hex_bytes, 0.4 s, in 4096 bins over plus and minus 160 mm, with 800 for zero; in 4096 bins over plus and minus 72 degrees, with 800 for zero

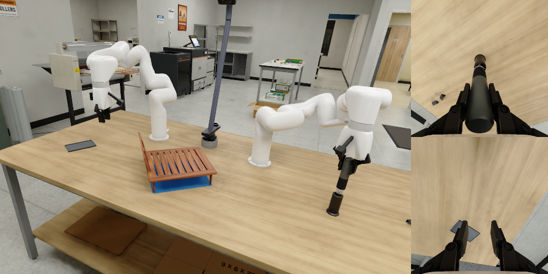R -485 415 1199, 0 100 0, -17 0 -99, 40. L 554 430 822, -1 100 -1, -58 0 82, 31. Camera 646, 2 38 92, 100 -5 0

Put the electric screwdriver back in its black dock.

8008008008008008008EB80A807889800800800FFF
